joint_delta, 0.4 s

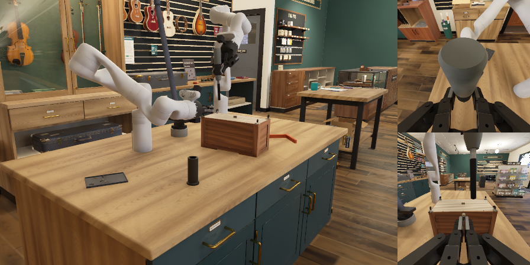R joints -66 70 -60 105 -23 66 123, 416 -255 239, -9 99 -11, 100 9 0, 3. L joints 63 19 30 87 -57 49 -104, 422 -194 404, 13 -74 -65, -99 -11 -7, 30. Camera 1226 -1304 464, -62 75 -24, 77 64 1

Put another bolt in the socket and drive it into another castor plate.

R500500500500500500500501 L520515504478487508449470
